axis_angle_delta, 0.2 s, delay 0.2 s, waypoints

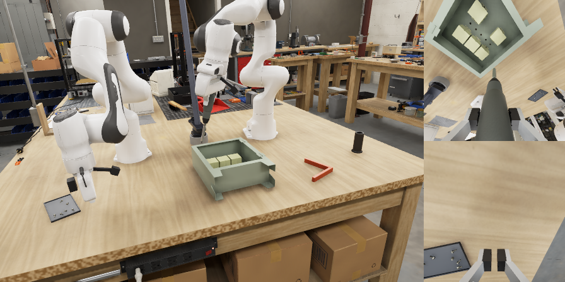R 536 -502 89, 5 7 -100, 98 17 6, 7. L 404 -44 329, -10 -20 -97, 75 -66 5, 37. Camera 1413 -333 582, -89 26 -37, 30 95 -5

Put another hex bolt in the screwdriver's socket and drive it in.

right position: -5.1 -8.3 -0.3; rotation: -0.18 -0.06 0.98 19.3; gripper: 0.9
left position: -7.1 5.1 -0.9; rotation: 0.91 -0.41 -0.08 6.5; gripper: 2.7
